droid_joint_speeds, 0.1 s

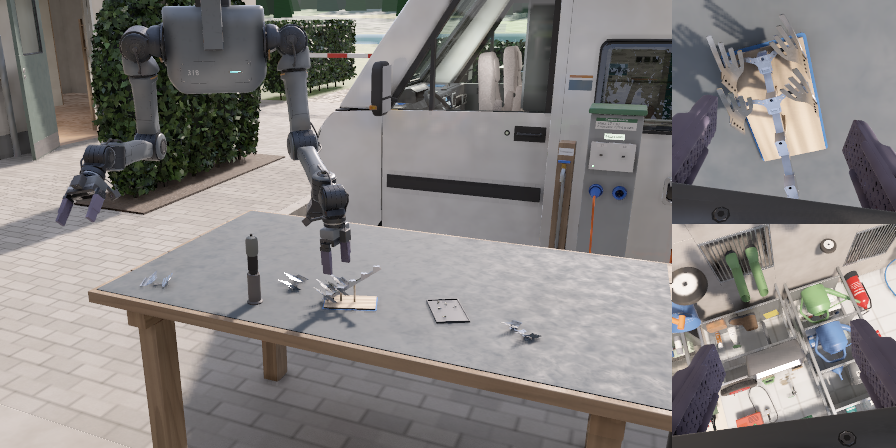R joints -11 -1 13 112 0 -51 17, 508 -370 312, 74 -20 -65, 41 89 19, 94. L joints 8 3 9 73 4 -80 39, 464 347 121, 1 5 -100, -80 60 2, 94. Torso joints 666. Base. Camera 2205 169 820, -95 10 -31, 11 99 -1

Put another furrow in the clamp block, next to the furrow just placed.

[0.00, 0.00, 0.00, 0.00, 0.00, 0.00, 0.00, 0.00, -0.30, 0.18, -0.35, 0.46, -0.52, -0.12, -0.61, 0.00, 0.000, 0.000, 0.000, 0.00]
